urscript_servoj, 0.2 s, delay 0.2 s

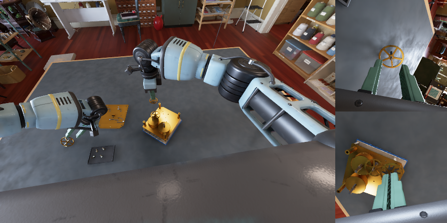R joints 102 4 -85 63 -98 92 -27, 557 -1 163, -5 0 -100, 99 -9 -5, 2. L joints 102 34 -119 82 -111 104 -106, 464 398 58, -23 75 -62, -21 58 79, 31. Torso joints 449. Camera 160 -11 593, 57 -9 -82, -15 -99 0
servoj([1.7884, 0.0708, -1.4778, 1.0932, -1.7109, 1.6025, -0.4656]) # right
rq_move(250) # right
servoj([1.7821, 0.6017, -2.0776, 1.4390, -1.9456, 1.8232, -1.8584]) # left
rq_move(183) # left
set_torso([0.449])

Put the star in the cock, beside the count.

servoj([1.7292, 0.0102, -1.5135, 0.9898, -1.7444, 1.5253, -0.5996]) # right
rq_move(255) # right
